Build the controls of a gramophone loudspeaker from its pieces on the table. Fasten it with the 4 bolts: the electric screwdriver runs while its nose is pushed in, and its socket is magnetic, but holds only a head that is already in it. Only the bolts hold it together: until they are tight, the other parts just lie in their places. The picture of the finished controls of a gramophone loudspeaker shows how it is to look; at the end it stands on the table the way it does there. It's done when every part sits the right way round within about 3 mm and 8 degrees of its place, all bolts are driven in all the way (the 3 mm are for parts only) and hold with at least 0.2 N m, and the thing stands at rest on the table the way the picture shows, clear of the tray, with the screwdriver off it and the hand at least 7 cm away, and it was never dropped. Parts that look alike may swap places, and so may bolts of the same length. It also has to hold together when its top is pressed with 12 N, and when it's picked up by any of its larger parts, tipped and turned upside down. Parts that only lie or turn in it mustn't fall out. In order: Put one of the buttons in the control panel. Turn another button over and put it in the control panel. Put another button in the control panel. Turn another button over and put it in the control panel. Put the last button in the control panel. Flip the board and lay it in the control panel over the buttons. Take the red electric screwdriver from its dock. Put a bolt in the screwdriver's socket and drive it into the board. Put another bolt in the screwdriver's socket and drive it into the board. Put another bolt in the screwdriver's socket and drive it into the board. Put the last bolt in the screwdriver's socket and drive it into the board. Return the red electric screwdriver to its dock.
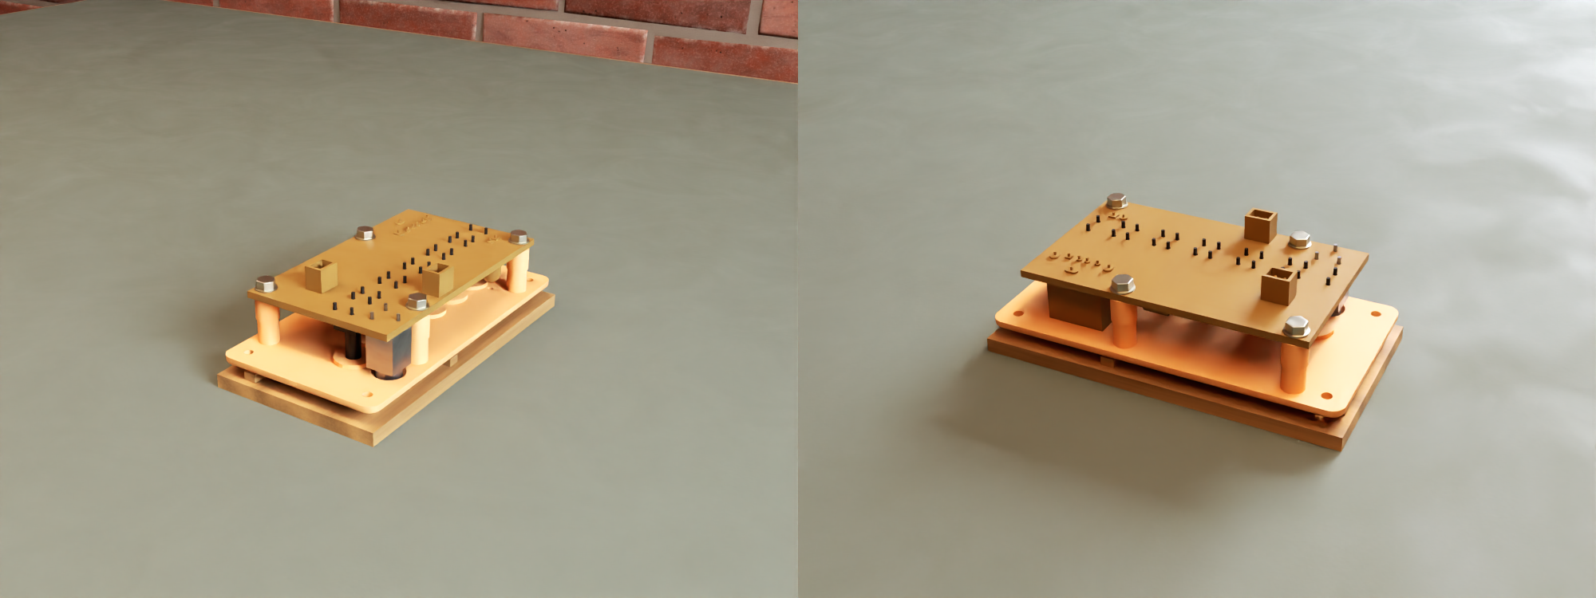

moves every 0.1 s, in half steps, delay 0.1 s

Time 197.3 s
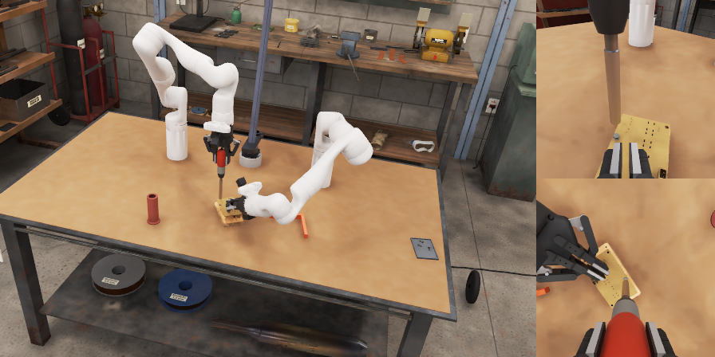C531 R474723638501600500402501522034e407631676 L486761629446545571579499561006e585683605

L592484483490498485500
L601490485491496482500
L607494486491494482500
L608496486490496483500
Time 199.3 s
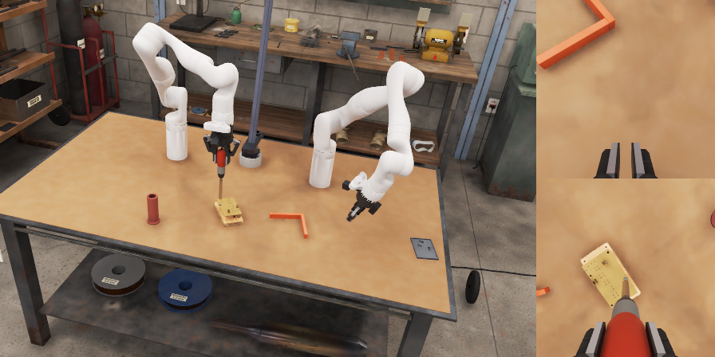C531 R474723638501600500402501522034e407631676 L598759613475592532557487581010e626637648

L608506486486492485500
L604508485486492485500
L604510485486492485500
L604510485486492485500
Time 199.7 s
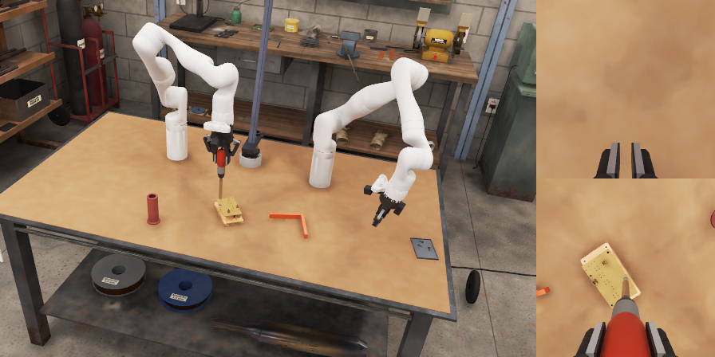C531 R474723638501600500402501522034e407630676 L621761610484596521550490586010e630636655

L605512487485490487500
L604512485485490487500
L604512485485490487500
L597514484485492487500
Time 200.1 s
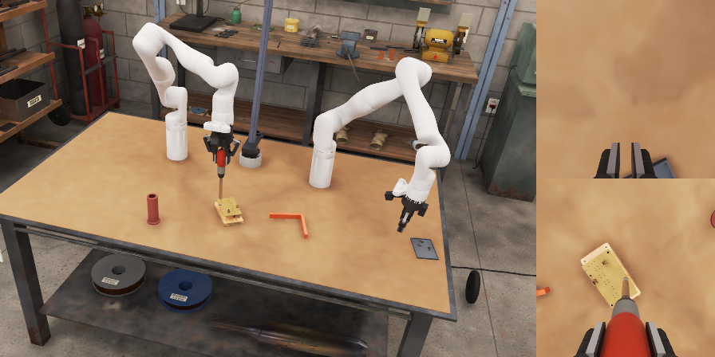C531 R474723638501600500402501522034e407630676 L643763607492599510543494590010e635636660

L587516487488494488500
L568514489489494492500
L549510492493496495500
L531508494496498495500
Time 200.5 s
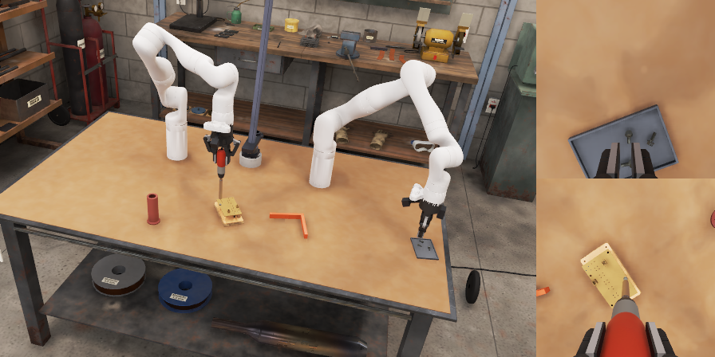C531 R474723639501600500402501522034e407630676 L660766605498600501539499592010e641639663

L513506498
hold
L502500499
hold
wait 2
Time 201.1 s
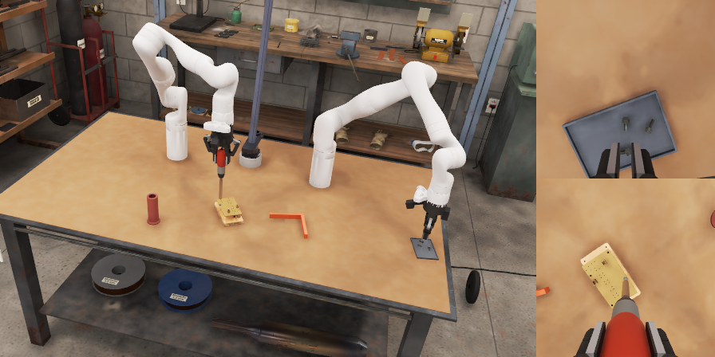C531 R474723638501600500402501522034e407631676 L663767604500600500538500592010e642640663

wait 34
L500508500
L500516500
L500532500
L500540500
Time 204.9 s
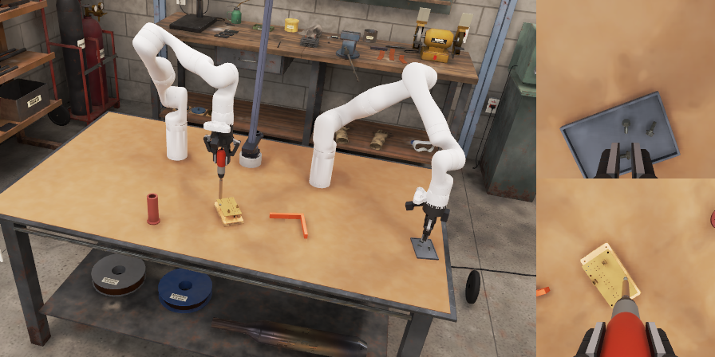C531 R474723638501600500402501522034e407631676 L663769604500600500538500592010e642640663

L498540501
L498530501
L501518497497500499500
L500512500
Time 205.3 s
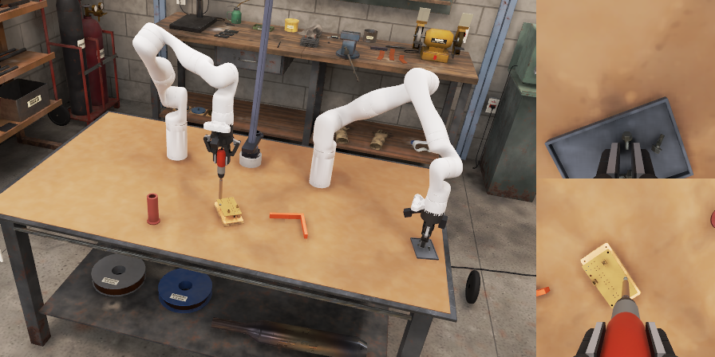C531 R474723638501600500402501522034e407630676 L663777604500600500538500592010e644644660

L502504499
hold
L500502500500500500495
L500502500500500500495
L500502500500500500495
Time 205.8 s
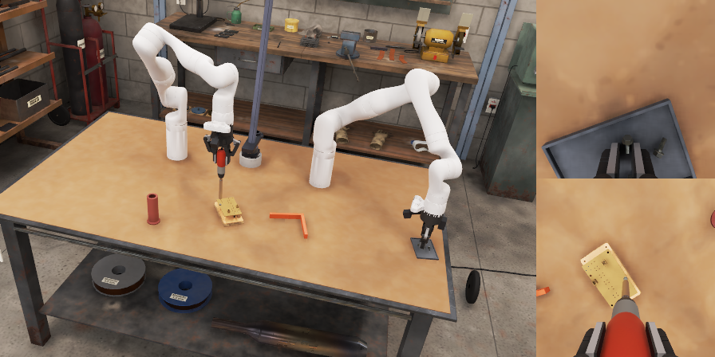C531 R474723638501600500402501522034e407631676 L663777604500600500538500592009e645645660

hold
hold
hold
hold
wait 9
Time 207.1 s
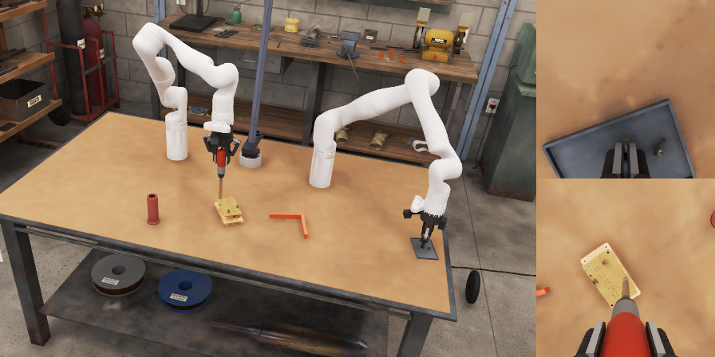C531 R474723638501600500402501522034e407631676 L663777604500600500538500592003e645645660

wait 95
R505492497500498500500 L501496502
R511482495500494500500e505506493 L501490502
R522466490500488500500 L495476503500500500500
R531452485500482500500 L485466501503502501500
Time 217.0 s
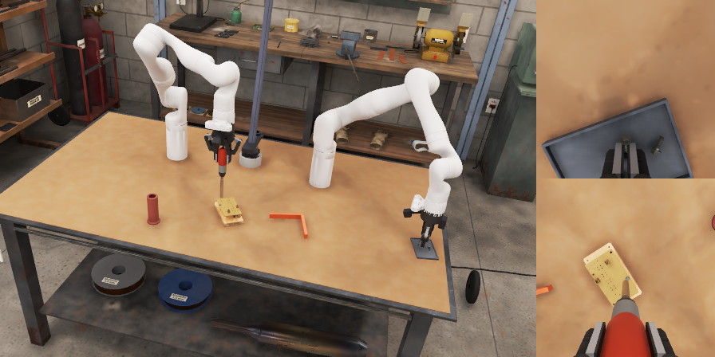C531 R476721638501600500402501519034e408631676 L663776605500600500538500592003e645644660

R545438483500474500500 L469460504507504505500
R554428478498470501500 L451460504511504508500
R557430479498470501500 L430462507513506509500
R549444481500476500500 L411470509516508515500
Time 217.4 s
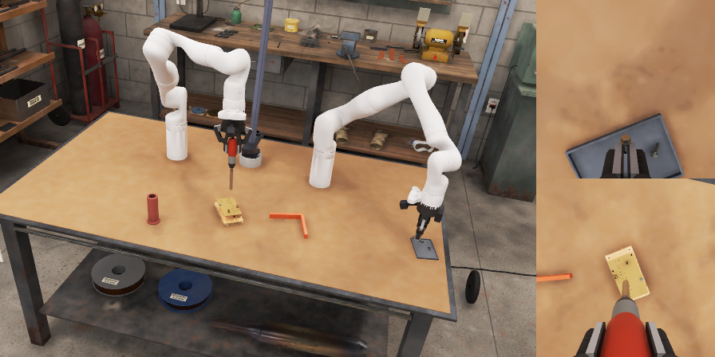C531 R485707634501600500400501500034e416633673 L655768605496600505541497591003e641640661

R535464485500482500500 L402476514519510515500
R524478491498488501500 L400480515519510517500
R513490496 L392480512520510519500
L392482512520510519500
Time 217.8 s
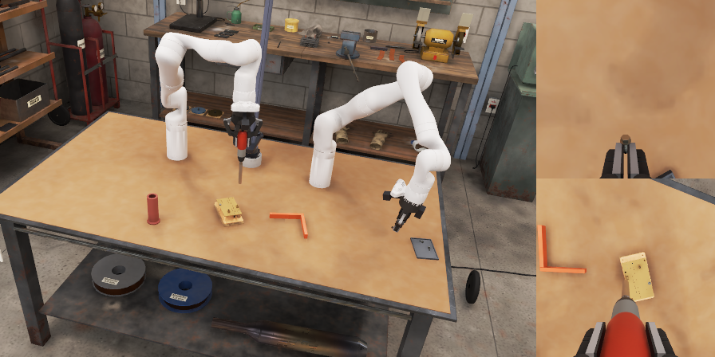C531 R492700631501600500401501487034e427636671 L634762608486597518548491587003e636639657

R499498498 L389486514520510519500
L391484517520510519500
L391484517520510519500
L392482514518508520500
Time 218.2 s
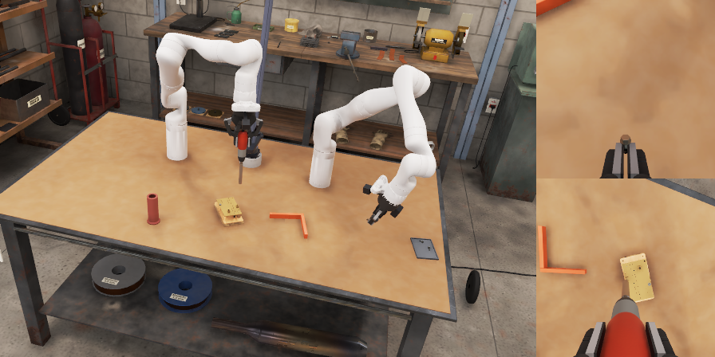C531 R492700631501600500401501488034e427636671 L611759611475591533555485582003e632640650

L392484514518508520500
L393486514518508520500
L390488511518508523500
L396488510518508523500
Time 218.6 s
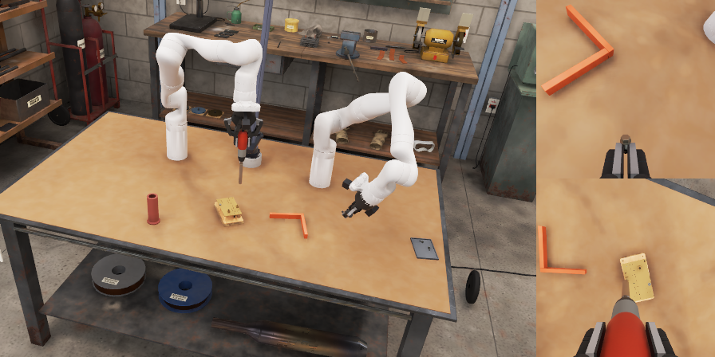C531 R492700631501600500401501488034e427636671 L588755614465582546563483576003e628645642

L394488511517508521500
L392488514517508521500e470536452
L390488515518506523500
L392490514518506523500
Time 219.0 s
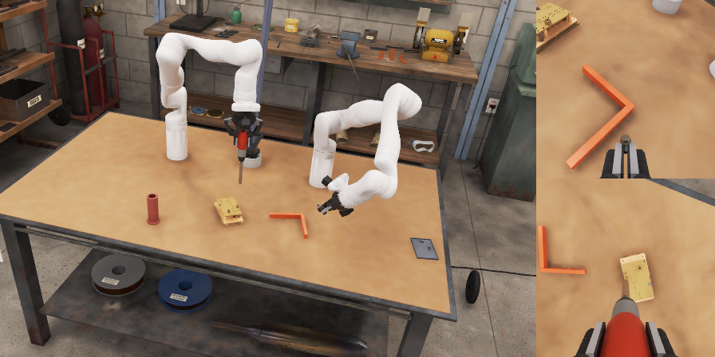C531 R492700631501600500401501488034e427636671 L565753617457569558570485570003e623652632

L393492514518506523500
L391490513516506523500
L392490510516504523500
L391492513516504523500
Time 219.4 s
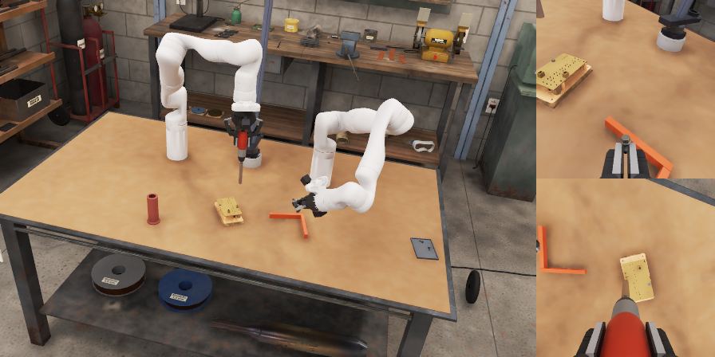C531 R492700631501600500401501488034e427636671 L542751620450554568575488565003e617662622

L392496512515504522500
L391498513514504524500
L393498514514502524500
L397500516513502523500
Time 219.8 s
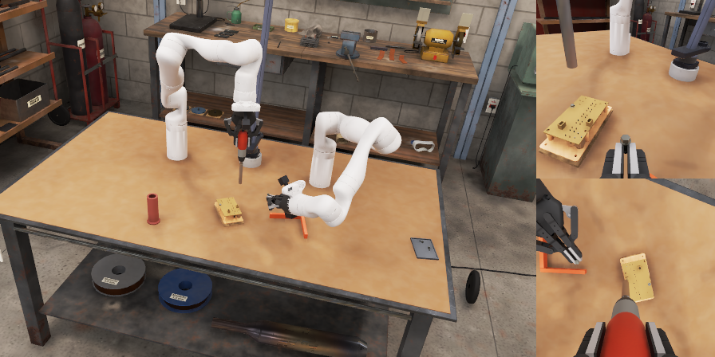C531 R492700631501600500401501488034e427636671 L518750622445537575579494561003e608675612

L407502518511500519500
L418506524510500515500
L438506523507500510500
L454504524503500507500
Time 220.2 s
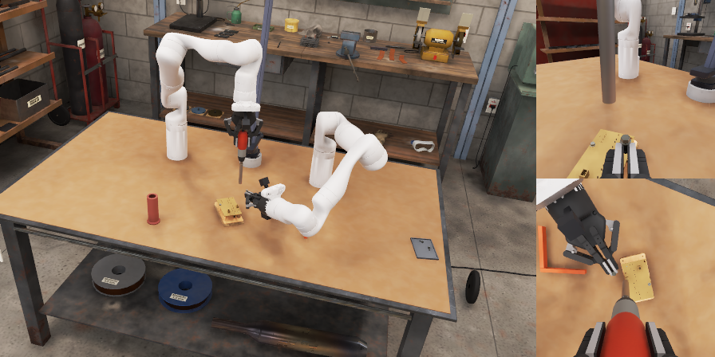C531 R492700631501600500401501488034e427636671 L499750627442523578580499560003e598688606

L475504517502498504500
L487504511
L496502506
hold
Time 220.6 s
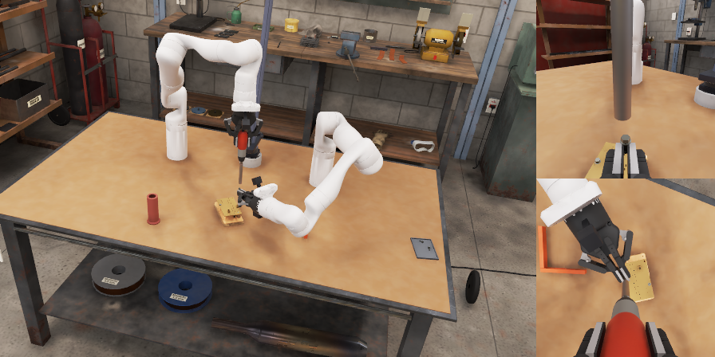C531 R492700631501600500401501488034e427636671 L494751630441521578580500560003e595691605

hold
hold
hold
hold
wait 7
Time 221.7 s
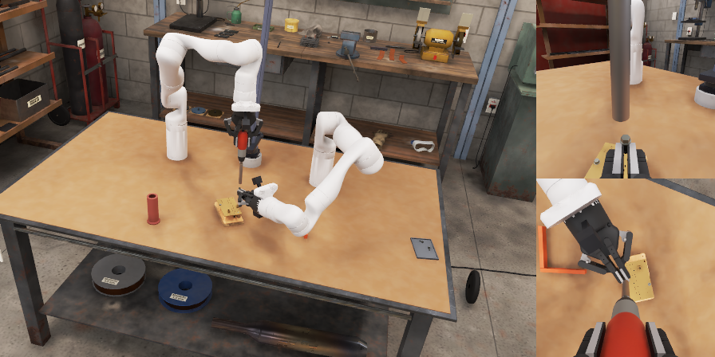C531 R492700631501600500401501488034e427636671 L494751630441521578580500560003e595691605

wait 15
R500500500
R501504502
R500508504
R498514505
R497518508
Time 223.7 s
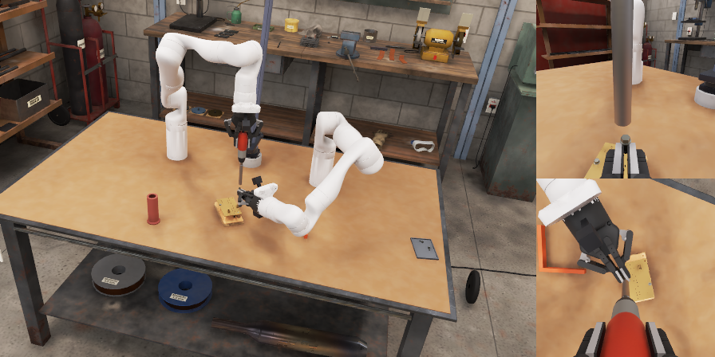C531 R492701631501600500401501488034e427636671 L494751630441521578580500560003e595691605

R499518507
R498514505
R498508501 L500498500
R498506501
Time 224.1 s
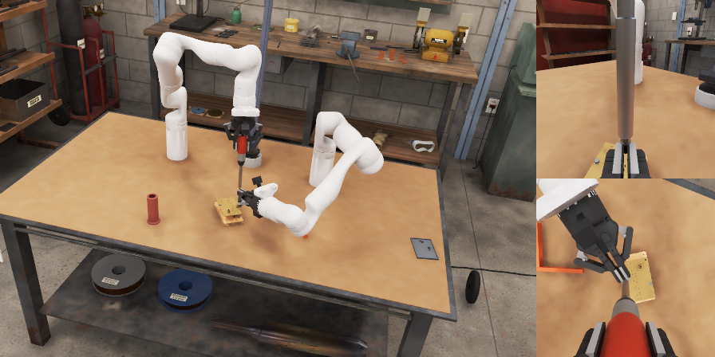C531 R492705633501600500401501488034e425636671 L494751630441521578580500560003e595691605

R500502500
R500502500500502500500
R500504500500516500500
R500504500500530500500
